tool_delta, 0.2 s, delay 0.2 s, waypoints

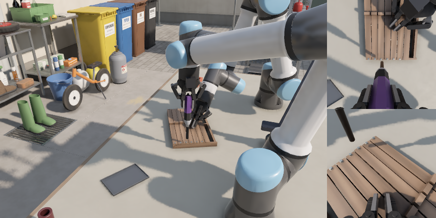R 126 642 1079, -42 78 -46, -74 0 67, 10. L 86 473 946, 0 100 0, 100 0 8, 27. Camera 1454, -1 47 88, 100 2 0

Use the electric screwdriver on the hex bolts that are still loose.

R494499507500498501500 L500500499500499502490
